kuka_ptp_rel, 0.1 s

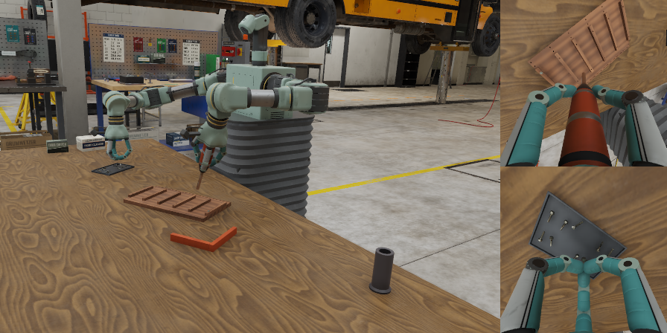R joints 71 35 -72 82 -140 110 -26, 569 -208 38, 1 7 -100, -83 -56 -5, 0, tips 0 -8 131, 7 4 131, -7 4 131. L joints 96 69 -95 87 -94 99 -78, 479 386 159, 0 -44 -90, 44 -81 39, 27, tips 0 22 145, 18 -10 145, -18 -10 145. Torso joints 293. Base. Camera 1074 1505 502, -54 -80 -27, -83 55 4

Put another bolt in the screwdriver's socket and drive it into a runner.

R: PTP_REL {A1 -1.21, A2 1.68, A3 0.72, A4 2.88, A5 3.12, A6 -3.00, A7 -7.03}
R: GRIP(0.4)
L: PTP_REL {A1 -0.73, A2 -0.68, A3 0.98, A4 3.06, A5 0.65, A6 -2.36, A7 3.57}
L: GRIP(11.7)
